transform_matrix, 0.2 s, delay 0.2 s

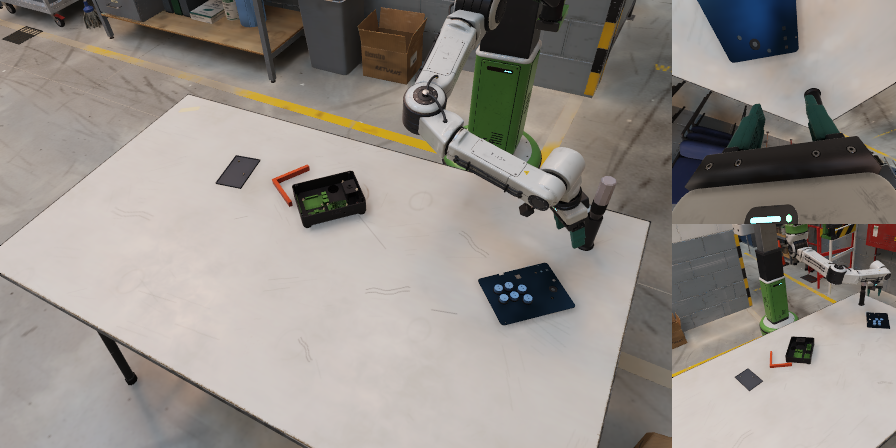R 684 379 916, -17 25 -95, -73 -68 -5, 58. Base. Camera 1657 374 1897, -57 -39 -73, -48 87 -9
matrix: 0.657 -0.734 -0.173 0.684 -0.691 -0.677 0.252 0.379 -0.302 -0.046 -0.952 0.916; gripper: 0.058
base: 0.000 0.000 0.000

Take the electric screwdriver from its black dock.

matrix: 0.775 -0.625 -0.091 0.620 -0.615 -0.780 0.120 0.400 -0.146 -0.037 -0.989 0.979
